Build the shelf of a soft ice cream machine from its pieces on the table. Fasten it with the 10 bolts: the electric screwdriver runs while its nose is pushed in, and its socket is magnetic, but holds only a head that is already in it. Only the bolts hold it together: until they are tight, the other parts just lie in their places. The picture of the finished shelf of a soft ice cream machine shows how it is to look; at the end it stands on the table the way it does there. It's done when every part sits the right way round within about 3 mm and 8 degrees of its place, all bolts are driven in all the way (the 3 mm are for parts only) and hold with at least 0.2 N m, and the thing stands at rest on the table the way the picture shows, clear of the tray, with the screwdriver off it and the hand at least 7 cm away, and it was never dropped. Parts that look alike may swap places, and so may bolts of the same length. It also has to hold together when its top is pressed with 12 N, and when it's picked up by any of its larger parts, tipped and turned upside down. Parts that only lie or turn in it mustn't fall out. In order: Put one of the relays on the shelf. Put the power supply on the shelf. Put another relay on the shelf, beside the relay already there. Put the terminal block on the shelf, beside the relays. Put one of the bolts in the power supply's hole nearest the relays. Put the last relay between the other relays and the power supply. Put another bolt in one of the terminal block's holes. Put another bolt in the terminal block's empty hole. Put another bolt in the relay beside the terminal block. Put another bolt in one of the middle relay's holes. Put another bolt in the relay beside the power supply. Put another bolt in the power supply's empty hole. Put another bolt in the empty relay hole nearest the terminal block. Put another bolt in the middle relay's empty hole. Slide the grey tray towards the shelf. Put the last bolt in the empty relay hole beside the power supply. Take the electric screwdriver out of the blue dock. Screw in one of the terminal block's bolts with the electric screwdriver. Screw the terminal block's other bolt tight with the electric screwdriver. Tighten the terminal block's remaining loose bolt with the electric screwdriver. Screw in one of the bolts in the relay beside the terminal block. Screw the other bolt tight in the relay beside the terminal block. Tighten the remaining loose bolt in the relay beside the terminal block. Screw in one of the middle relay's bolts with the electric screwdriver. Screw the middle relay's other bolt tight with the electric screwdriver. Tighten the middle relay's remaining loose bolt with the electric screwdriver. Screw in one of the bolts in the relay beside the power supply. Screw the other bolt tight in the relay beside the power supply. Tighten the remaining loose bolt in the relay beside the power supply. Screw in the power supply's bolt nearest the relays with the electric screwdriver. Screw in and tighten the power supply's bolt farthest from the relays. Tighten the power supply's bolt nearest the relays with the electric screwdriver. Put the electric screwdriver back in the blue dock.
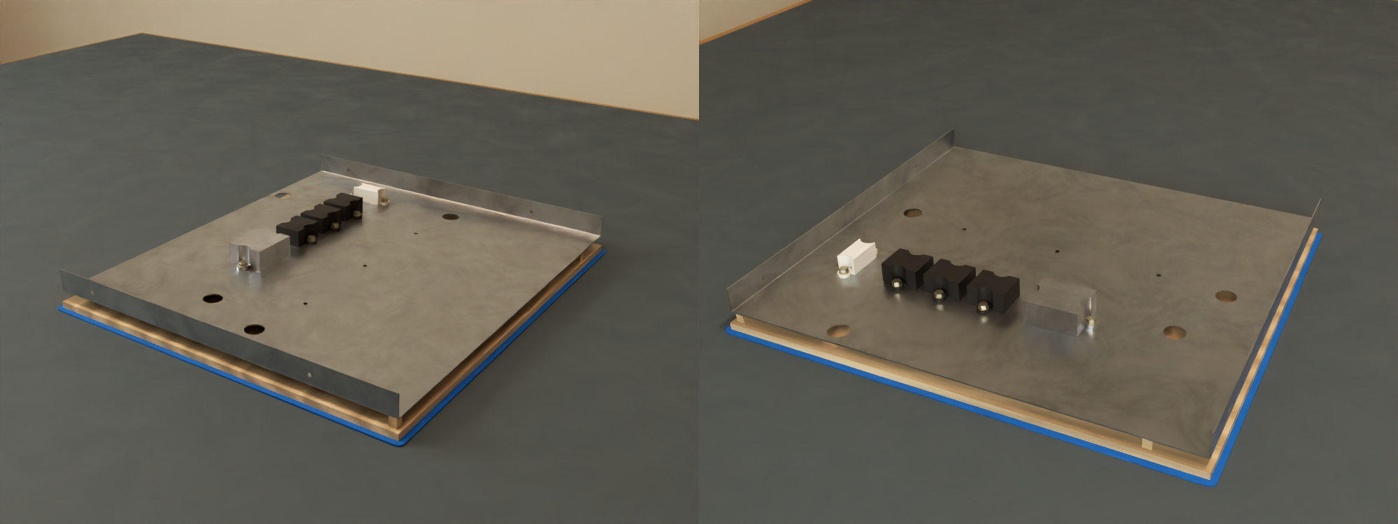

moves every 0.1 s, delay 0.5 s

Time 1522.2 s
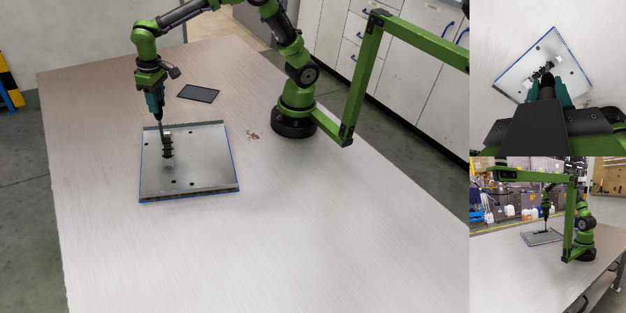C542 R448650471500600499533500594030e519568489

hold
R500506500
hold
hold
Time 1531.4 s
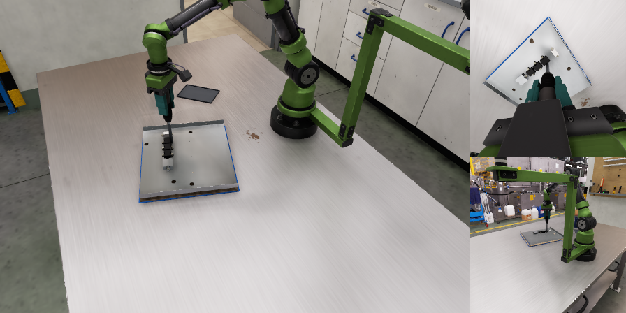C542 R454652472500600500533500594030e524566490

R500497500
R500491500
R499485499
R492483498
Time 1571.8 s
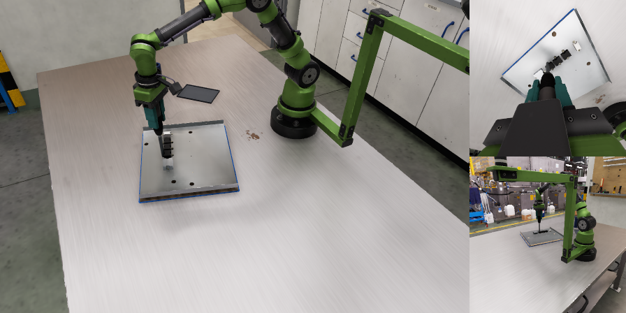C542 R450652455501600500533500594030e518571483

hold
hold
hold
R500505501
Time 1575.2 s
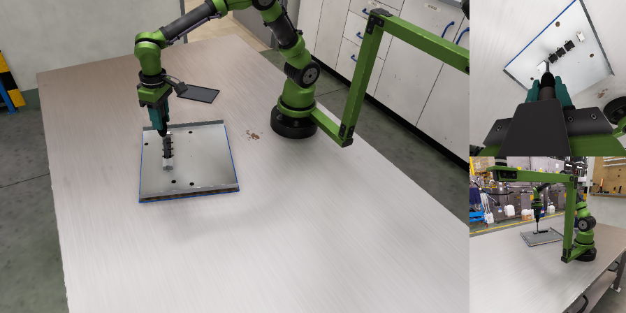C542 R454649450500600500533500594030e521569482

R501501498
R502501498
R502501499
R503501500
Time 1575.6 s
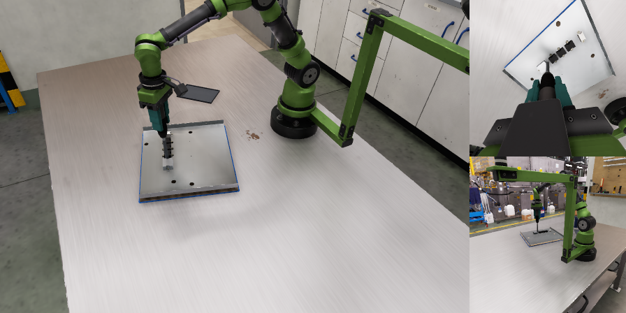C542 R454650450501600499533500594030e521569482

R502501502
hold
R500501501
R499500500
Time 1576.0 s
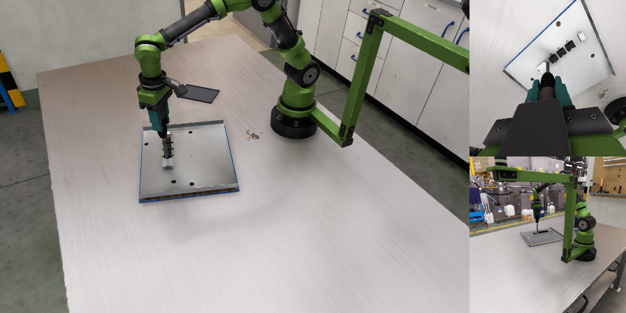C542 R454650449500600500533500594030e521569481

R499502500
R499503500
R500504500
R500508500
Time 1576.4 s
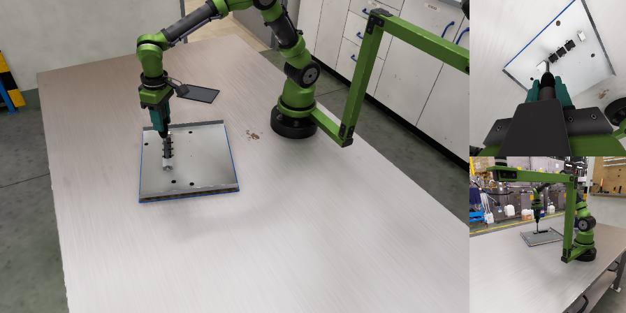C542 R455650449500600500533500594030e522569482

R500508500
hold
hold
hold
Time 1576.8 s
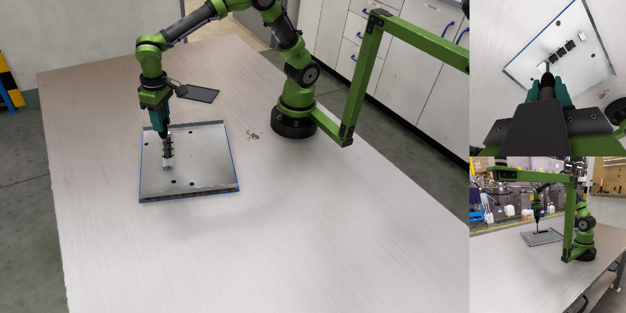C542 R454650449500600500533500594030e521569482

hold
hold
hold
hold
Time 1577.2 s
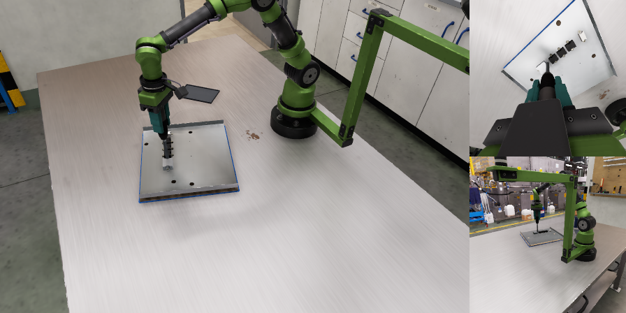C542 R454651449501600500533500594030e521570481

hold
hold
hold
hold
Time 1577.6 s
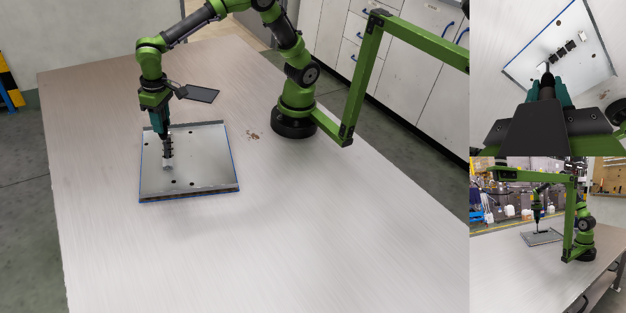C542 R454652449501600500533500594030e521570481

hold
hold
hold
R500499500
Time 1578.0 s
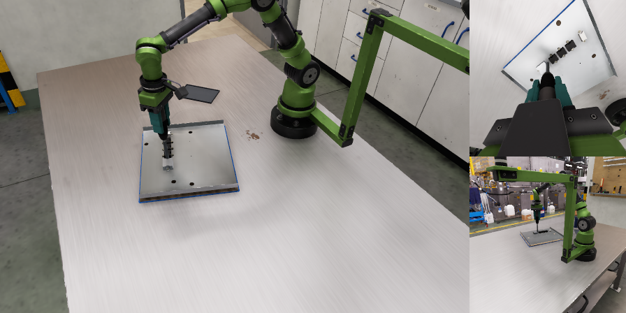C542 R454652449501600500533500594030e521570481

R500493500
R501488496
R502482491
R503485482
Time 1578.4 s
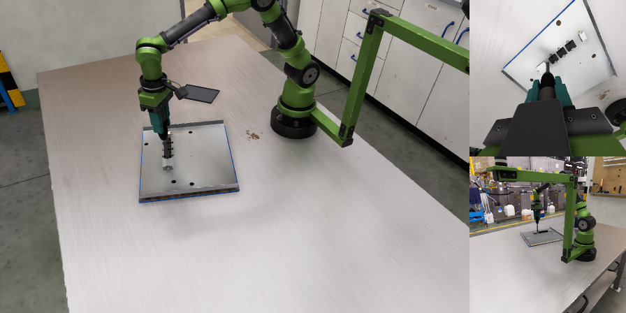C542 R454652449501600500533500594030e521570481

R505494471
R504503476
R502508487
R500507496
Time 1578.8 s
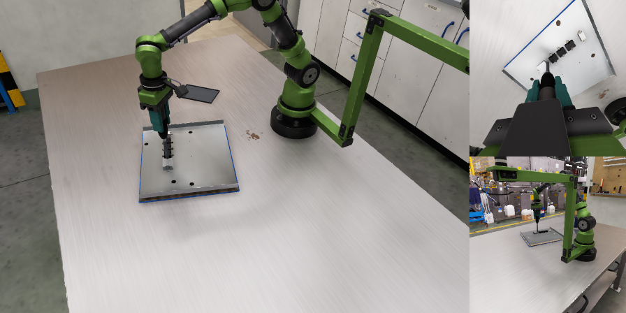C542 R454650449500600500533500594030e521569481

hold
hold
hold
hold
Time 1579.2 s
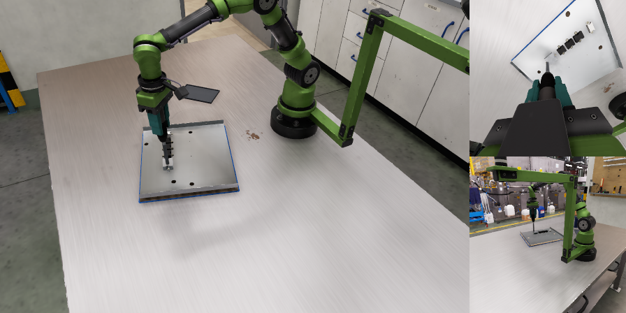C542 R456646440501600500533500594030e521571478

hold
hold
hold
hold
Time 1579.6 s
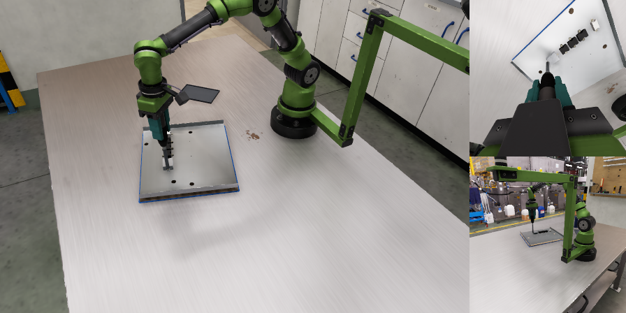C542 R456649439501600500533500594030e521571477

R500501500
R500504500
R500504500
R501502501
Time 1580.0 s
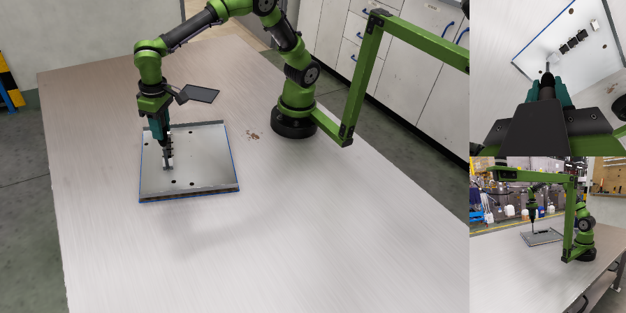C542 R456649439500600500533500594030e521571477

R502501502
R501501503
hold
R499501502
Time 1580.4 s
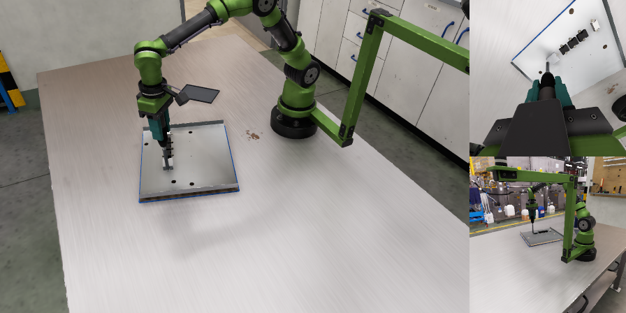C542 R456649439500600500533500594030e520571477

R498501501
R498501500
R498501499
R499500498
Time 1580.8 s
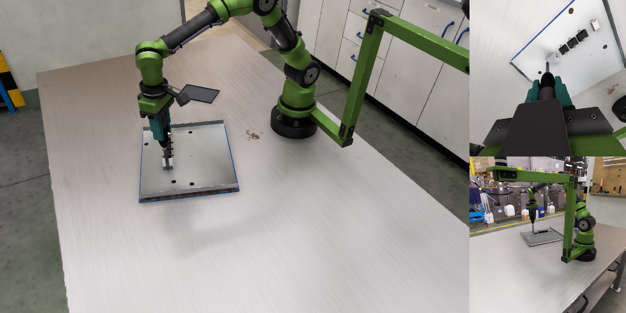C542 R456650439500600499533500594030e521571478

hold
R501501500
hold
R501503501
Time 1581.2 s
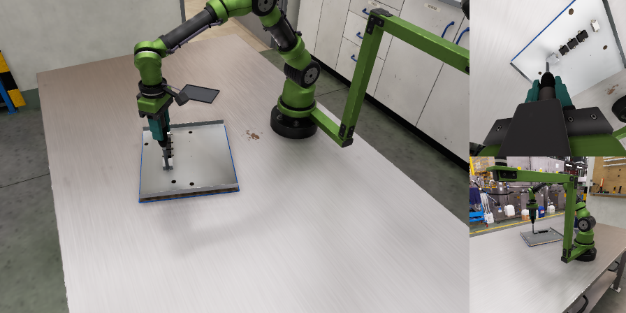C542 R456650439501600499533501594030e520571477

R500504500
R500507500
R500508500
hold
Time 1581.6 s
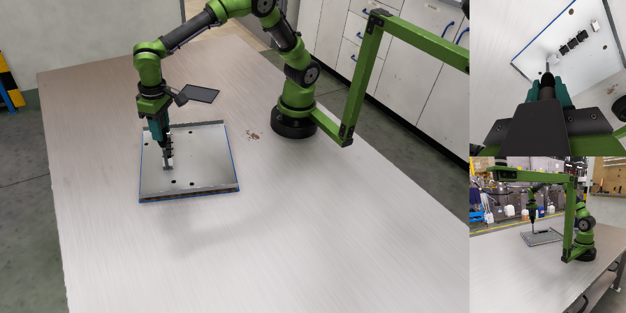C542 R456650439501600500533500594030e520572477

hold
hold
hold
hold
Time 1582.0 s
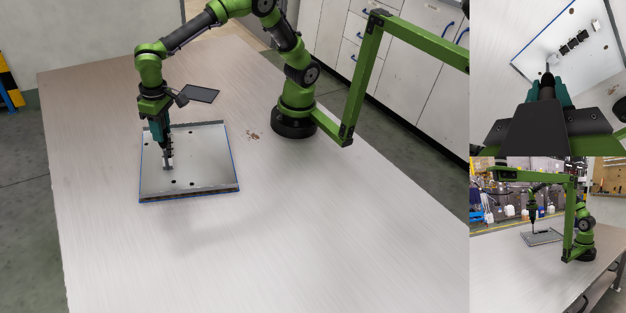C542 R456651439501600500533500594030e520572477

hold
hold
hold
R500505500
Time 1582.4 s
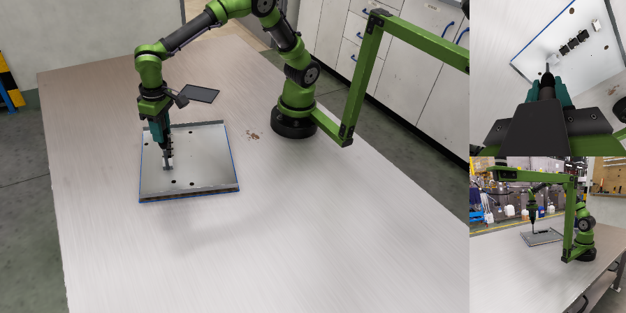C542 R456651439501600500533500594030e520572477

hold
hold
hold
hold
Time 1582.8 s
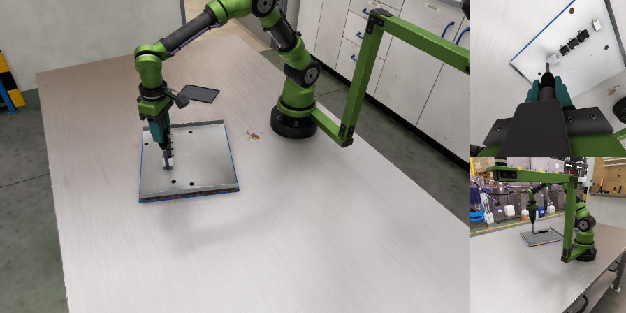C542 R456651439501600500533500594030e520572477

hold
hold
R500505500
hold
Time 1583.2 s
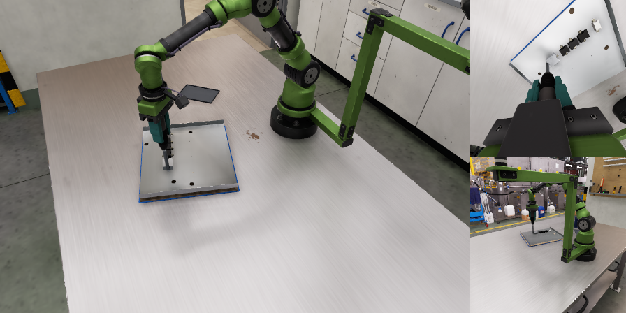C542 R456652439501600500533500594030e520572477

R500505500
hold
R500505500
hold
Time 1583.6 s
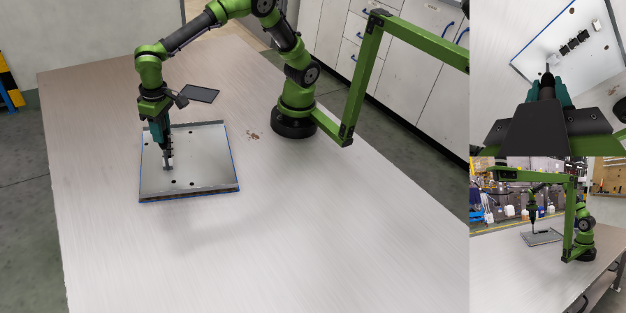C542 R456652439501600500533500594030e520572477

hold
hold
R500505500
hold
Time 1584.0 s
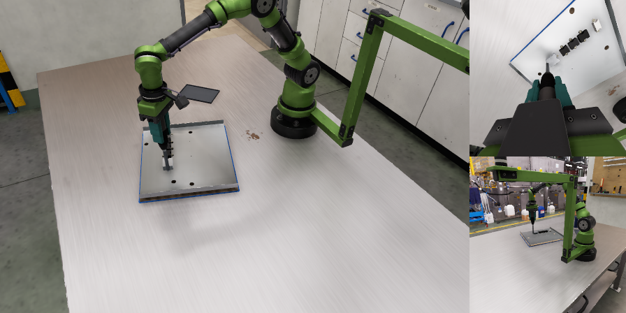C542 R456652439501600500533500594030e520572477

hold
hold
R500505500
hold
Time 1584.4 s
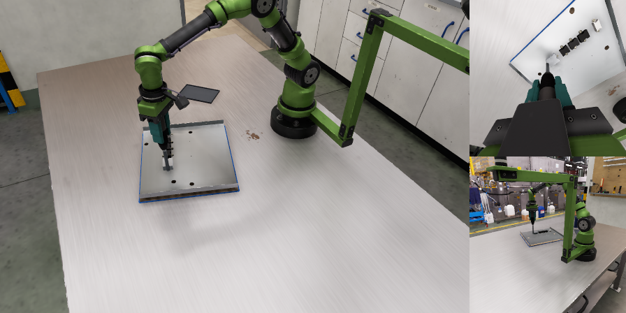C542 R456652439501600500533500594030e520572477

hold
hold
hold
hold
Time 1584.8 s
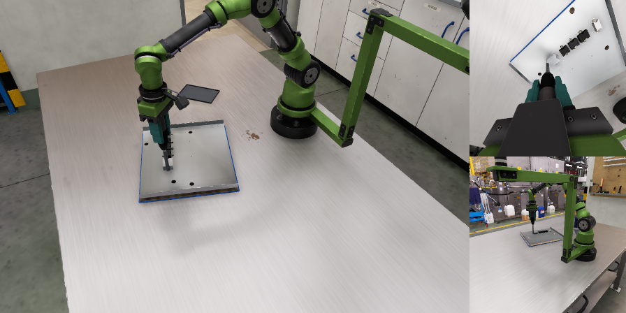C542 R456652439501600500533500594030e520572477

hold
hold
R500501500
R500494501
